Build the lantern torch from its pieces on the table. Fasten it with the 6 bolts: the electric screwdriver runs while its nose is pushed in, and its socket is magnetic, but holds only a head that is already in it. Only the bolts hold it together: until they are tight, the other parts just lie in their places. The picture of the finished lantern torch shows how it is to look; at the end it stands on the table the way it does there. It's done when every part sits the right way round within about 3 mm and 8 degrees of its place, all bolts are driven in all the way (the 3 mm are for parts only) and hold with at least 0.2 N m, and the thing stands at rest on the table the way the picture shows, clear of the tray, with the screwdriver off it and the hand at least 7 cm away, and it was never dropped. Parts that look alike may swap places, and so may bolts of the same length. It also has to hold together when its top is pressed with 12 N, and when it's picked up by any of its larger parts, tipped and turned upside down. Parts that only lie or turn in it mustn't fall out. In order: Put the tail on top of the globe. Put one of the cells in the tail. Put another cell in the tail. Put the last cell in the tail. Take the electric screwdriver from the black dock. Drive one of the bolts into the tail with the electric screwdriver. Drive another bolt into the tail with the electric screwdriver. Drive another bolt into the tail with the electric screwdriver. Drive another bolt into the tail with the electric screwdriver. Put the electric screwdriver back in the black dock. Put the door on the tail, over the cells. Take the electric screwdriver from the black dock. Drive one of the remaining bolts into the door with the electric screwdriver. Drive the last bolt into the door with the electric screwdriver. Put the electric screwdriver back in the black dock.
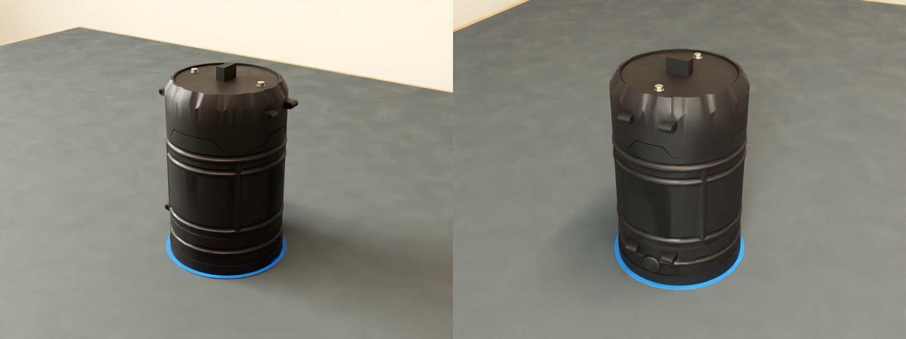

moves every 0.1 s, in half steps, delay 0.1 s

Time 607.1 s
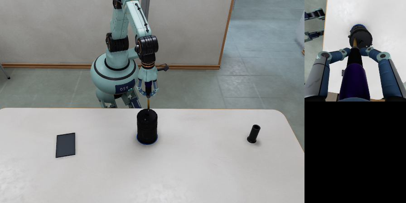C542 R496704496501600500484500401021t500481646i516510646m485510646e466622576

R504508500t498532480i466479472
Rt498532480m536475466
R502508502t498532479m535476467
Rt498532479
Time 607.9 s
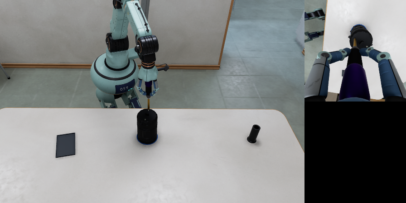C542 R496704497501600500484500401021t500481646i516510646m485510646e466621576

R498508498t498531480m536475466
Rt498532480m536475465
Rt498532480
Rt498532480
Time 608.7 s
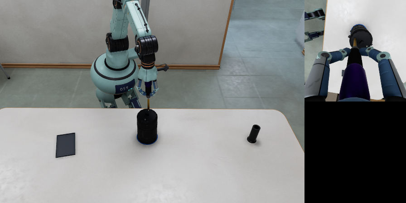C542 R496704497502600500484500401021t500480646i516509646m485510646e466622576

R502508498t498532480
R502508498t498532479i466480472
R504508498t498532480
R504508500t498532479
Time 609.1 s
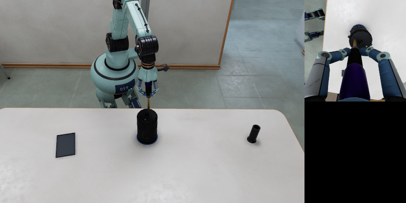C542 R496704496502600500484500401021t500480646i516509646m485510646e466622576

R502508502t498532480m535475467
R502508504t498532480m534475468
R500508506t498532480
R498508504t498532480
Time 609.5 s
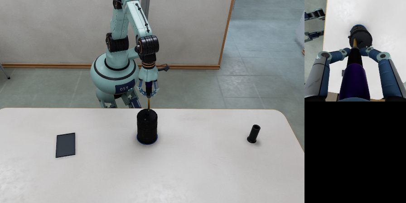C542 R496704497501600500484500401021t500481646i516510646m485510646e466622576

R494508502t498532479m535475466
R494508498t498532479m536474465
R494502496t498532480m536474464
R496504496t498532480
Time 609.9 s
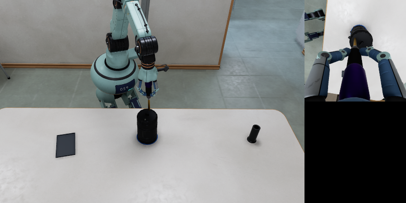C542 R496705497502600500484500401021t500480646i516509646m485510646e466621576

R500506494t498532480m536474463
R502506496t498532479
R504506498t498532480i466481473m536474464
Rt498532480m535475466
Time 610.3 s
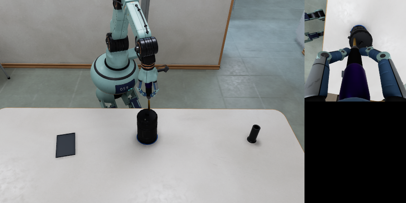C542 R496705496502600501484501401021t500480646i516509646m485509646e466622575

R502506500t498532480m535475467
Rt498532480
Rt498532480i467480473m535475466
Rt498532480
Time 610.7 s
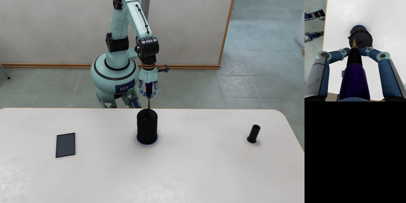C542 R497705496502600501484501401022t500480646i516509646m485509646e466622575

Rt498532480
Rt498532480
R498506500t498532479
Rt498532479
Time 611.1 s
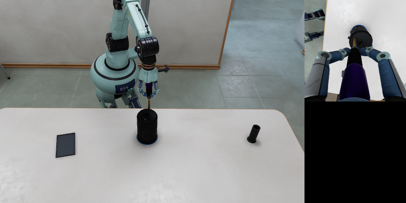C542 R497705496501600501484501401022t500480646i516509646m485509646e466622575

R498506500t498532479i467481473
R498508500t498532479m535474465
Rt498532479
R500506500t498532480m535475466
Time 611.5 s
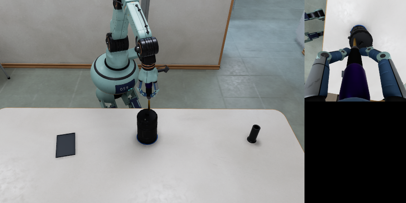C542 R496706496502600500484501401021t500480646i516509646m485509646e466622575

R500506502t498532480
R498506502t498532479
Rt498532479
R496508500t498532480m535474466
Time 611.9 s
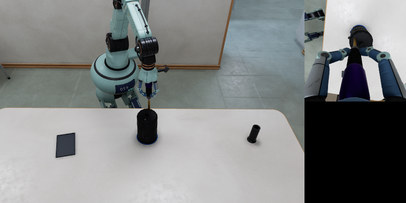C542 R496706497502600500484500401022t500480646i516509646m485509646e466622576

R496508498t498532480
R498506496t498532479m535474465
Rt498532479m536474464
R500506498t498532480m535474465
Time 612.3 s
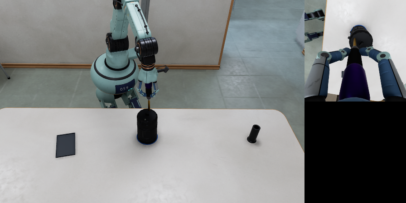C542 R496706496502600500484501401022t500480646i516509646m485509646e466622575

R502508498t498532480
Rt498532480
R500506500t498532480i467481474m535475467
R500506500t498532480m534475467
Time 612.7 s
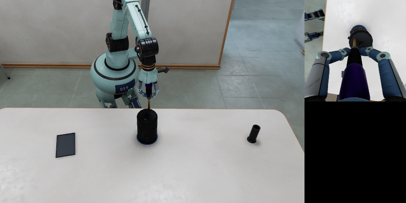C542 R496706496502600501484501401022t500480646i516509646m485509646e466622575

Rt498532479m535475466
Rt498532480
Rt498532480
Rt498532480
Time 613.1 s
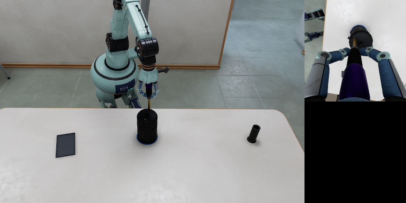C542 R496706496502600500484501401022t500480646i516509646m485509646e466622575

R500510500t498532480m534475467
R498518500t498532479m535474466
R498524500t498532479
R498526500t498532480m534475468
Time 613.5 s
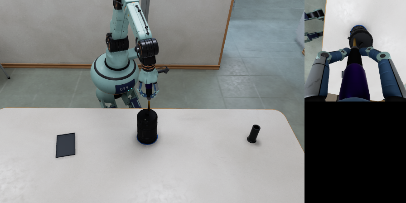C542 R496707496502600500484500401021t500480646i516509646m485509645e466622575

R500528500t500533479i462479467m536479468
R500532498
hold
R498530498
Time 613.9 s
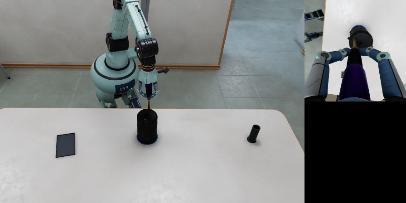C542 R496707497502600500484500401021t500480646i517508646m486511645e466622575

Rm533476469
R502528498500502500500m530475470
hold
R502530498
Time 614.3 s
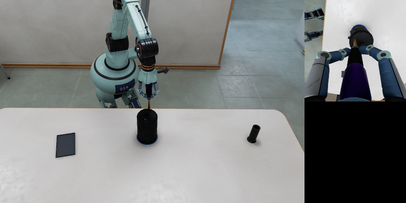C542 R496707497501600500484500401022t500480646i520507646m490513644e466622575

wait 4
R502528498
hold
hold
R502530498
hold
hold
hold
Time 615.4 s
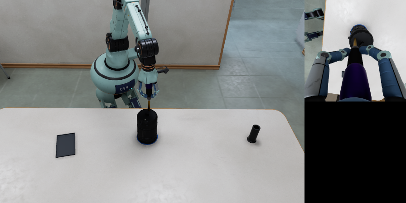C542 R496707497501600500484500401022t500480646i520507646m490513644e466622575

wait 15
Rt500524487i468485479m524482481
Rt500507497i490495496m508494496
Rt500499500i501500500m499500500
Rt500497500i502502500m497501500
Rt500495500i504503500m495503500
R500530498t500490500i507508500m487504501
Rt500489500m485503501
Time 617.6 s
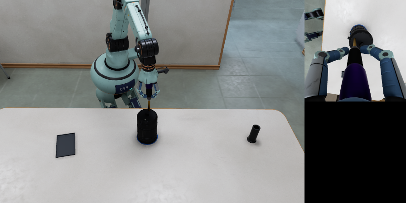C542 R496707497501600499484500401029t500476646i522508646m487515645e466622575

Rt500495500i503505500m489501501
Rt500500501m495499501
hold
Ri500501500
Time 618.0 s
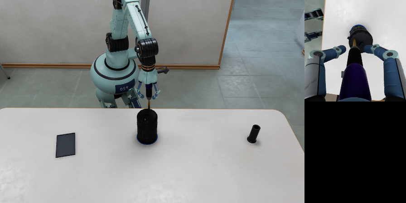C542 R496707496502600499484499401047t500468646i527515646m473516646e466622575

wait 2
R502530500502500498500
R504530500502500496500t500506499i496498500m504497500
hold
Rt500506500m504497500
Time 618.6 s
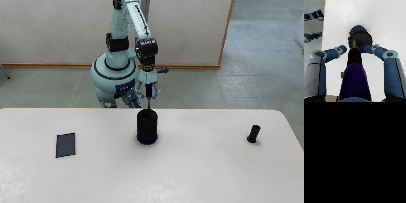C542 R496707497503600499484500401046t500469647i527515646m473516647e466622575

Rt500504500i496498500m504498500
Rt500504500m504498500
Rt500505500i496498500m504498500
Rt500499500i496498500m504498500
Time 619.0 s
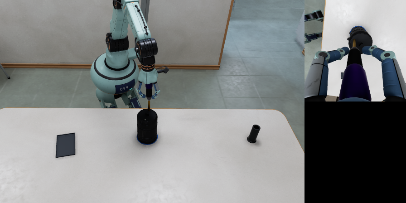C542 R497707497504600499484500401033t500476647i522513646m479512647e466622575

Rt500499500m504498500
Ri496498500m504497500
Rm501500500
Ri496498501
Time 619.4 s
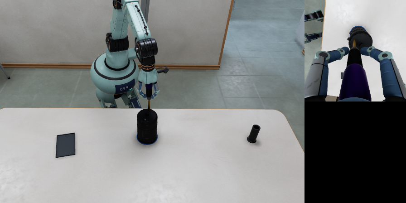C542 R497707497504600499484500401028t500476647i519511646m482510647e466622575

Rt500508497i492495496m510494495
Rt500521490i477486485m526485484
Rt500531482i465480470m537478470
Rt500533479i463478466m539478465
Rt500532480i464479467
R502526498m538478466
R500480496
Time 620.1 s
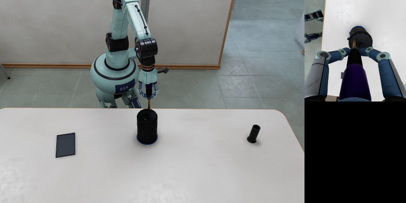C542 R497707497504600499484500401022t500479646i515509646m485509646e466622575

R500426496
R500422498
R498460502
hold
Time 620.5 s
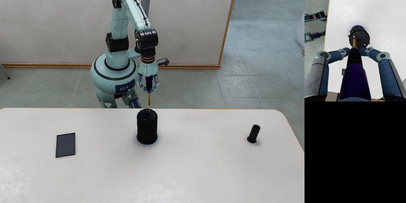C542 R497696496504600500484501401022t500479646i516509646m485510646e465621577

hold
hold
R500498500
hold
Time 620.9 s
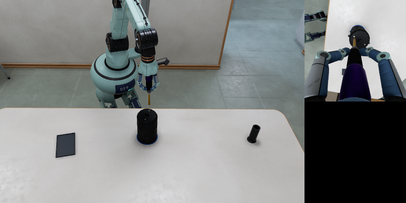C542 R497696496504600500484501401022t500479646i516509646m485510646e465621577

R500498500
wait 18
Ri463479467
hold
hold
hold
hold
hold
hold
hold
Rm537477466
hold
hold
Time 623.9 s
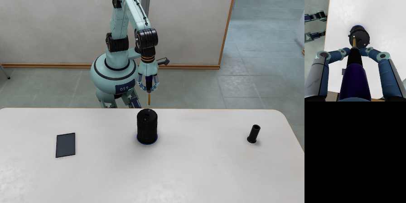C542 R497696496504600500484501401022t500479646i516509646m485510646e465621577

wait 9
Ri464479467
hold
hold
hold
hold
hold
hold
hold
hold
Rm538478466
hold
hold
hold
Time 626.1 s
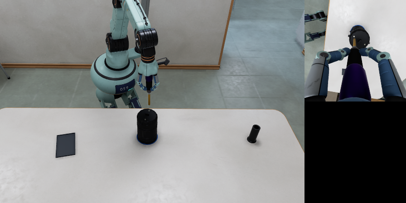C542 R497696496504600500484501401022t500479646i516509646m485510646e465621577

hold
hold
hold
hold
hold
hold
hold
hold
hold
hold
hold
hold
hold
hold
hold
hold
hold
hold
hold
Rm537477466
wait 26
Rm538478466
hold
hold
hold
hold
hold
hold
hold
hold
hold
hold
hold
hold
hold
hold
hold
hold
hold
hold
hold
hold
Rm537477466
hold
hold
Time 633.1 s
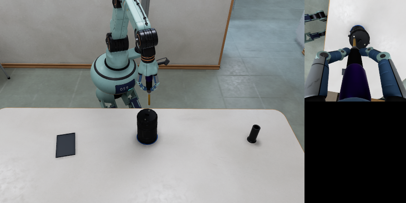C542 R497696496504600500484501401022t500479646i516509646m485510646e465621577

R502498500
R508496498
R514496495500498500500
R528498489500496500500
R541502486500496500500
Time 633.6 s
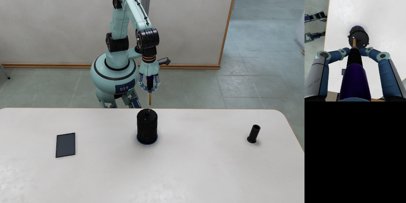C542 R498695495503600500484501401022t500479646i516509646m485509646e466621576

R553506480500494500500
R561510478500492500500
R567518477500492500500
R567524477500492500500
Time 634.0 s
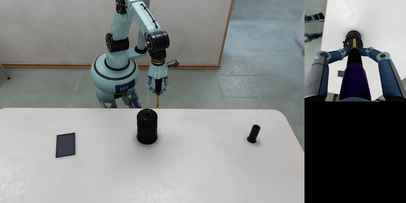C542 R507696492503600501488501401022t500479646i515509646m485509646e471626570

R565528477500492500500
R563530478498492498500
R561534480498492498500
R557538482498492500500
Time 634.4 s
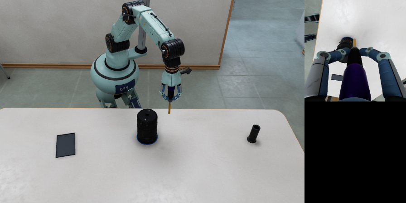C542 R522702487502600501494501400022t500479646i515509646m485509646e479635561

R549538484500492500500
R535532487500494498500
R522524493
R512514498498498500500
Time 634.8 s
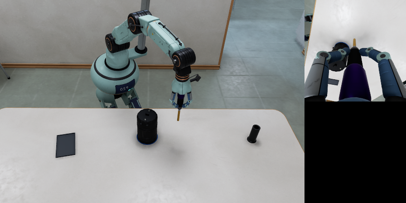C542 R534711483503600501500501400022t500479646i515509646m485509646e486644556

R506504500
Rm538478466
hold
hold
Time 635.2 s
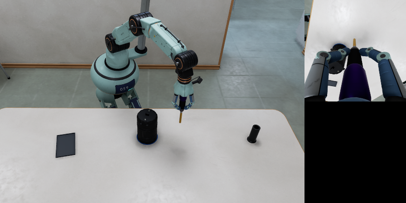C542 R536713482503600500501500400022t500479646i515509646m485509646e487645555

hold
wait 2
B502503500
B504506500
B506510500
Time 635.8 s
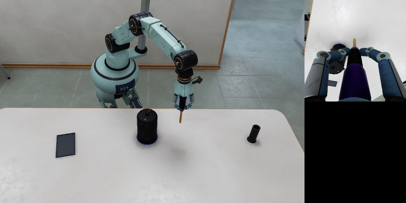C542 R536713482503600500501500400022t500479646i516509646m485510646e488645555

R502500500 B508514500
B511518500
B513521501
B515524501
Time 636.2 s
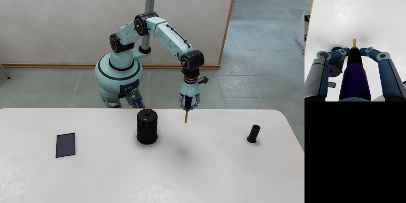C542 R544713483503600500501500400022t500479646i516509646m485510646e494645555

B517527501
B518530500
B519532500
B521534500
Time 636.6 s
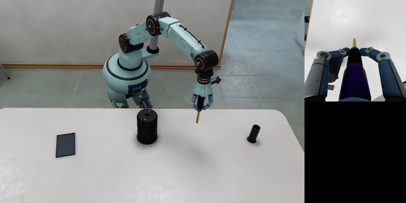C542 R559713483503600500501500400022t500479646i516509646m485510646e508645555

B522536501
B522536501
B523538501
B523538501
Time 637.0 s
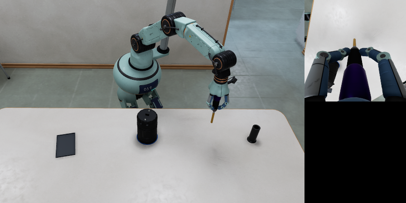C542 R578713483503600500502500400022t500479646i516509646m485510646e527645556

B524539501
B524538500
B522537500
B521536501
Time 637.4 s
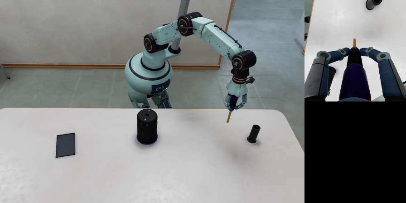C542 R598713484502600500502500400022t500479646i516509646m485510646e546645556

B521534501
B520532500
B519530500
B517528501
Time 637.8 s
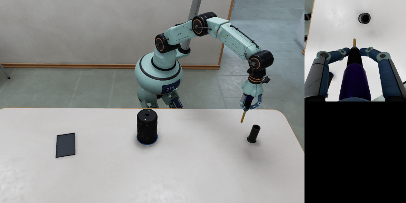C542 R614713484502600500502500400022t500479646i516509646m485510646e564645556

B515525501
B513522500
B511518500
B509515500
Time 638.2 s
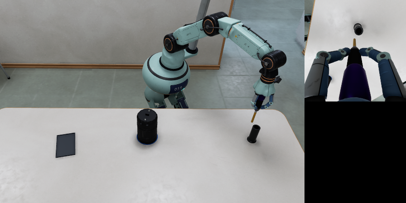C542 R628713484502600500502500400022t500479646i516509646m485510646e577645557

B507512500
B505507500
B502503500
hold
